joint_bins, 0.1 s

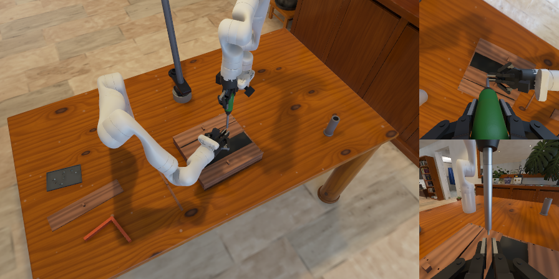R joints -7 67 -31 92 -47 65 142, 405 30 888, -48 84 -25, 87 50 0, 8. L joints 23 18 -24 84 7 78 -77, 391 46 1081, 1 -2 -100, 50 -87 2, 38. Camera 1078 -391 1966, -51 27 -82, 45 89 1

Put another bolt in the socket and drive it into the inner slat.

128 128 128 128 128 128 128 27 127 126 128 130 127 127 129 0
